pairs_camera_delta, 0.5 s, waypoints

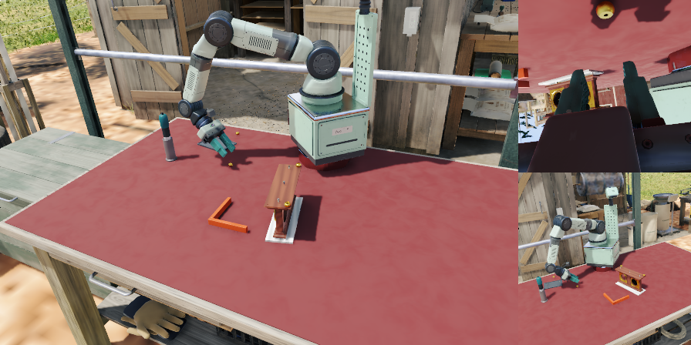R -120 -84 1532, 64 76 -10, 61 -43 66, 38. Camera 760, -7 -86 -50

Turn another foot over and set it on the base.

position x=+4 y=+18 z=+23 rotation rx=-0.5 ry=+1.0 rz=-0.2
